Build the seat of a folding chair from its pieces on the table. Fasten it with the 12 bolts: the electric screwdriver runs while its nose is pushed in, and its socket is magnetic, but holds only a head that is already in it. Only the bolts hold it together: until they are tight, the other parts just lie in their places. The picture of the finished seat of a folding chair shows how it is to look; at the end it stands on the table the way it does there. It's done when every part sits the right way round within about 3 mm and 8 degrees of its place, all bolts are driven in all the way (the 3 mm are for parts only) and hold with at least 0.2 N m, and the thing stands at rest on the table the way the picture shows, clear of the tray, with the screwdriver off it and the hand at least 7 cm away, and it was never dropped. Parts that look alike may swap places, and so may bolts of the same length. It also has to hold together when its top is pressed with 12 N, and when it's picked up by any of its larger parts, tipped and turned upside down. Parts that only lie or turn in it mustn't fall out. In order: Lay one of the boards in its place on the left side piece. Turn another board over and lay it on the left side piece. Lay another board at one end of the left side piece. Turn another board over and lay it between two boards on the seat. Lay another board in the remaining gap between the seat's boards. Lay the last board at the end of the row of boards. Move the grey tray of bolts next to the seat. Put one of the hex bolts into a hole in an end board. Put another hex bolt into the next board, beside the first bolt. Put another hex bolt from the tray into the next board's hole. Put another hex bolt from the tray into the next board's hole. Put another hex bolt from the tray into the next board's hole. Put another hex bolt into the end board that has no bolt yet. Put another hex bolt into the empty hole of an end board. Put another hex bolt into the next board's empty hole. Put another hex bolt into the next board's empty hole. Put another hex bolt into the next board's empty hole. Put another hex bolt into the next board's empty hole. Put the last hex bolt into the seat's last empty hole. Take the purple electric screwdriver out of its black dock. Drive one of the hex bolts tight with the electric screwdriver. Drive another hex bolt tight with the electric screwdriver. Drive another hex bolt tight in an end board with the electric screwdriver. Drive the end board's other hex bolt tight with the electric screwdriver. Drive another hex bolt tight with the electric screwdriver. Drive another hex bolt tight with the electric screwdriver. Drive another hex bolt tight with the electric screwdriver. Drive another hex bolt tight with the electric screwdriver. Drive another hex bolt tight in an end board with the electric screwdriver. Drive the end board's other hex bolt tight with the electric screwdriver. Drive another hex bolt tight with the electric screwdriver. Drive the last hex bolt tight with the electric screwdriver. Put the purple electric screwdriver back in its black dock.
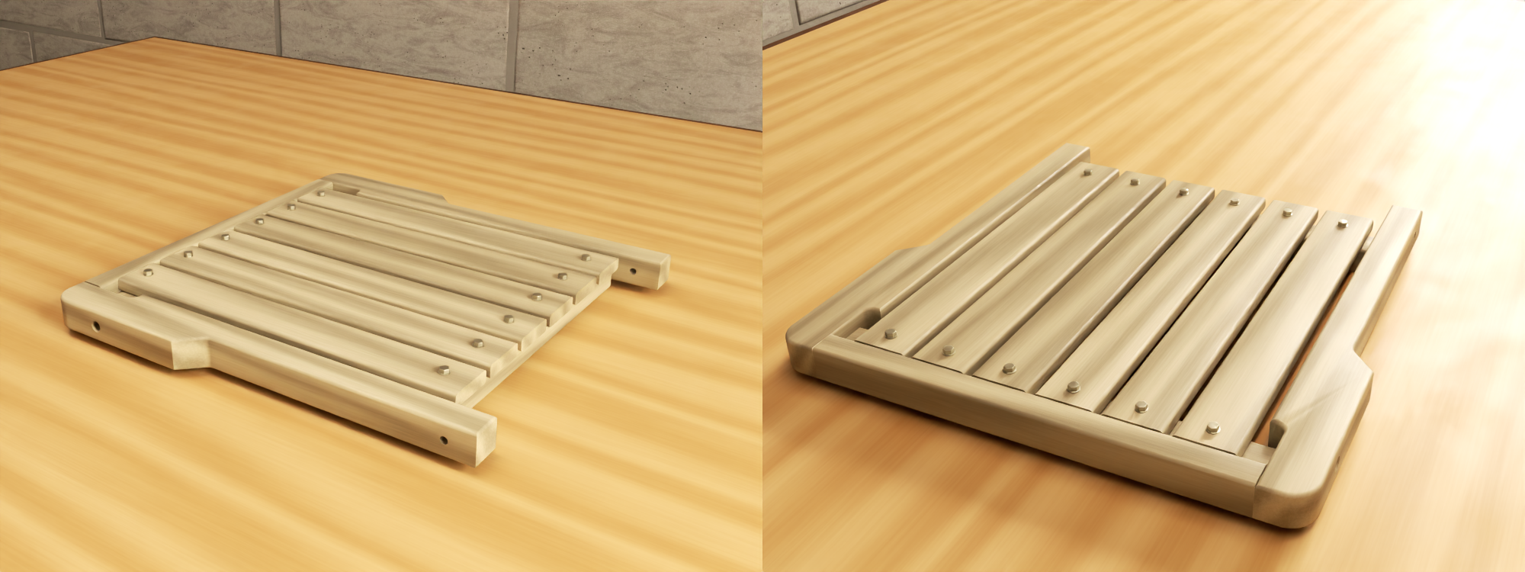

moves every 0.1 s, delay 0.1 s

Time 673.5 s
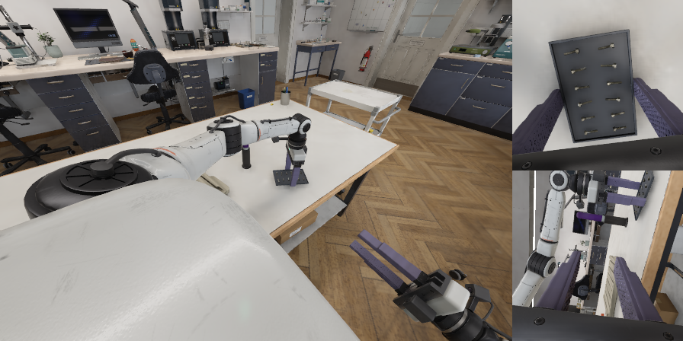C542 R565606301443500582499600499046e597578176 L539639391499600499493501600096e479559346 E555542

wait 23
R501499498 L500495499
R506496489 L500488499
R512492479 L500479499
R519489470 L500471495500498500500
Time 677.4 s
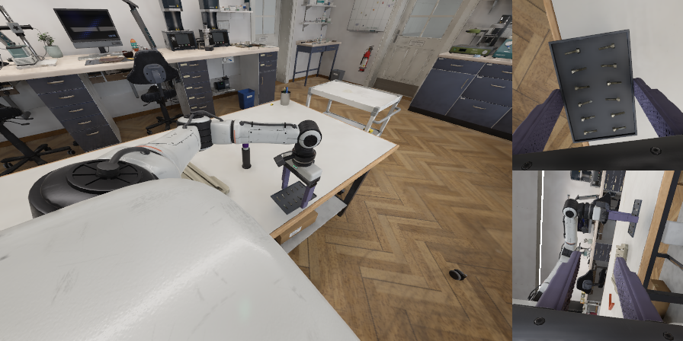C542 R596588249443501582499600499046e596558138 L535626350500600500444501583096e460557349 E555542

R505497492 L497498477500492500500
R503498495 L499497485500495500500
R502499497 L500497489499497500500
R501499498 L500498493499498500500
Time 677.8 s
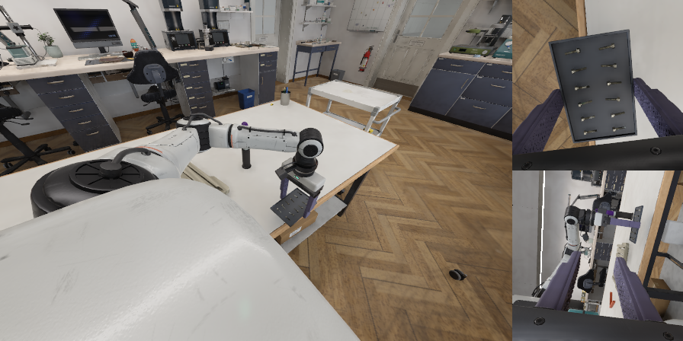C542 R598586245443501582499600499046e595556136 L534627341500600499435501576096e459558349 E555542

L500497495500499500500
L500497498500499500500
hold
hold
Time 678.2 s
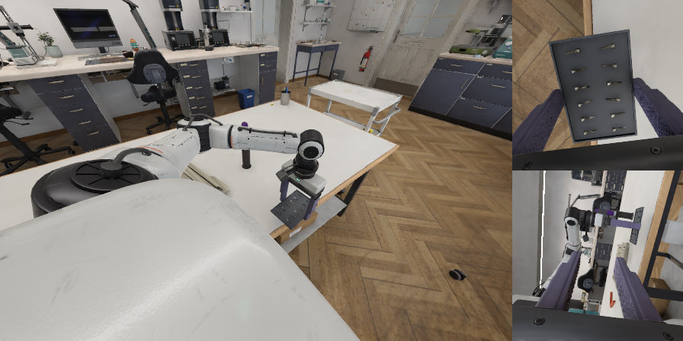C542 R599586245443500582499600499046e595556136 L534627340500600499434501575096e460559349 E555542

hold
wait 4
B496500500
B486500500
L499496499 B473500501
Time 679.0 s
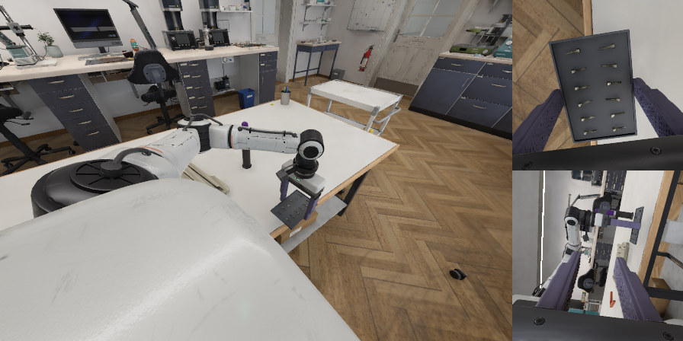C542 R598586245443500582499600499046e595556136 L534627340500600499434501575096e460559349 E555542

R498499499 B460500501
R498499500 L497496499 B449500502
B443500502
B441500502
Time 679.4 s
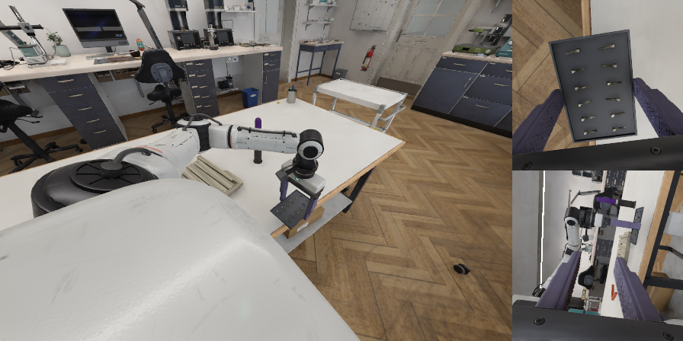C542 R598586245443500582499600499046e598556138 L533627340500600499434501575096e462559351 E555542

B443500501
B449500501
L501497500 B458500501
B470500501
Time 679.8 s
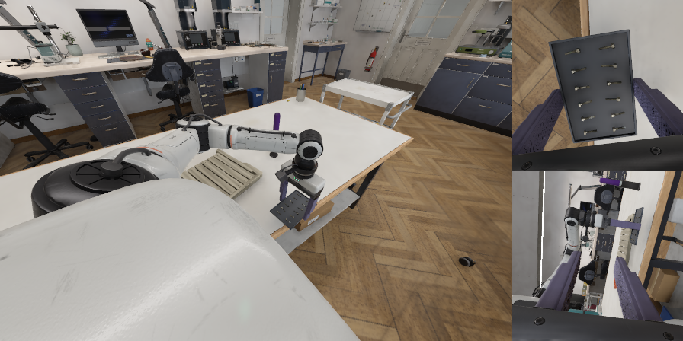C542 R599586246443500582499600499046e597557137 L534627340500600499434501575096e461559350 E555542

B485500501
L502497500
R502501500
hold
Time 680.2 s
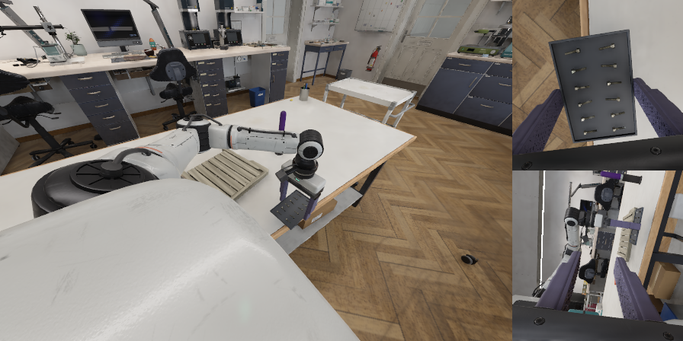C542 R598586245443500582499600499046e595556136 L534627340500600499434501575096e459559349 E555542

hold
hold
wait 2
L500497500
hold
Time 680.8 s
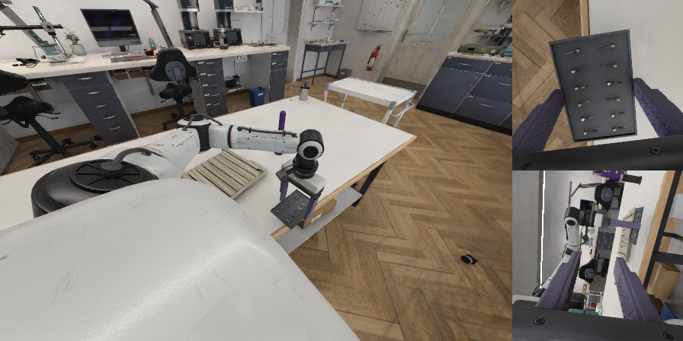C542 R599586245443500582499600499046e595556136 L534627340500600499434501575096e459559349 E555542

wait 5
L499497500 B500500502
R499500501 L498497500 B500500505
R499500503500499500500 L496497501500499500500 B500500508
R498500505 L495497502 B500500510
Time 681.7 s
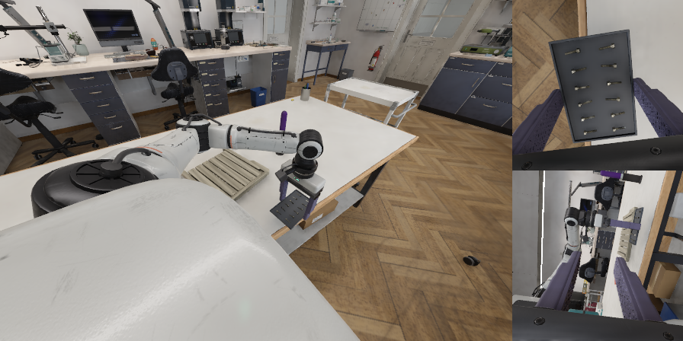C542 R598586246443500582499600499046e595557136 L533627340500600499434501575096e459559349 E555542

R499500505500499500500 L495497502500499500500 B500500513
R499499504500499500500 L495497501500498500500 B500500516
R499499503500499500500 L495496502 B500500518
R498500503500499500500 L495497502 B500500519
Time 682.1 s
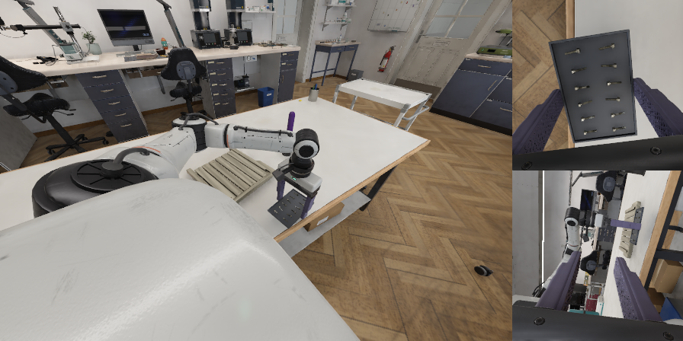C542 R598586248441500581499600499046e596557137 L531627341500600499432501573096e458558349 E555542

R499500503500499500500 L496497501500499500500 B500500520
R499500502 L497497500 B500500521
R499500502 L498497500 B500500522
R499500501500499500500 L498497500 B500500523
